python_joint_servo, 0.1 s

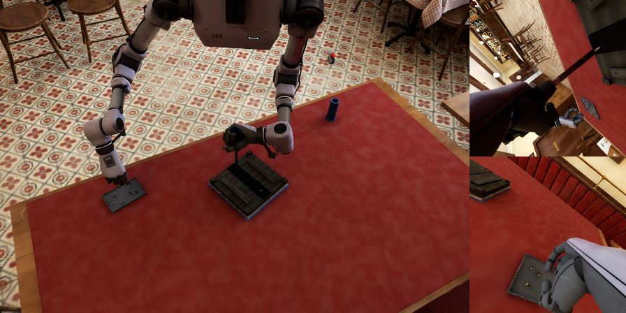R joints -14 38 102 55 -57 -32, 377 -406 66, -8 -1 -100, 84 54 -7, 5, tips 16 32 108, 22 61 109, 5 43 74, -11 40 66, -27 38 59. L joints -18 -6 101 -110 92 -12, 302 -34 205, 57 -81 -14, 82 54 21, 0, tips 35 -63 104, 21 -37 68, 5 -37 68, -11 -32 65, -25 -30 62. Torso joints 546. Base. Camera 1161 96 1205, -63 -6 -77, -9 100 0
right.servo_j([-0.248, 0.659, 1.772, 0.962, -0.996, -0.551])
right.gripper.move(0.005)
right.move_thumb(0.016, 0.032, 0.108)
right.move_index(0.022, 0.061, 0.109)
right.move_middle(0.005, 0.043, 0.074)
right.move_ring(-0.011, 0.040, 0.066)
right.move_little(-0.027, 0.038, 0.059)
left.servo_j([-0.309, -0.097, 1.770, -1.915, 1.600, -0.210])
left.gripper.move(0.000)
left.move_thumb(0.035, -0.063, 0.104)
left.move_index(0.021, -0.037, 0.068)
left.move_middle(0.005, -0.037, 0.068)
left.move_ring(-0.011, -0.032, 0.065)
left.move_little(-0.025, -0.030, 0.062)
torso.move(0.546)
base.move(0.000, 0.000, 0.000)

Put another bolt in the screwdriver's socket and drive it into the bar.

right.servo_j([-0.236, 0.618, 1.709, 0.924, -0.977, -0.618])
left.servo_j([-0.305, -0.094, 1.734, -1.917, 1.589, -0.238])
left.move_thumb(0.035, -0.065, 0.102)
left.move_index(0.022, -0.045, 0.058)
left.move_middle(0.005, -0.045, 0.056)
left.move_ring(-0.012, -0.040, 0.051)
left.move_little(-0.027, -0.040, 0.047)
